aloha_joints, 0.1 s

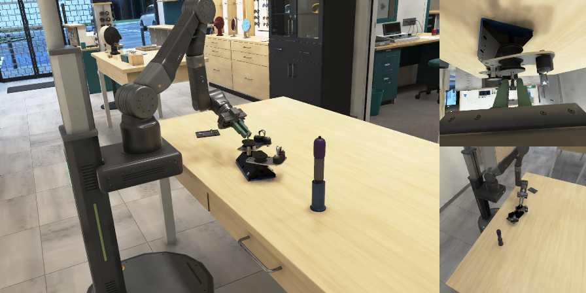R joints -17 55 121 -82 61 -5, 454 -87 117, 18 -85 -50, 98 21 0, 13. Torso joints 480. Base. Camera -254 -1373 619, 39 85 -35, 90 -44 -7
[-0.304, 0.964, 2.104, -1.437, 1.056, -0.087, 0.12, 0.480, 0.000, 0.000, 0.000]

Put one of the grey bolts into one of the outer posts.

[-0.303, 0.971, 2.103, -1.441, 1.055, -0.081, 0.00, 0.480, 0.000, 0.000, 0.000]
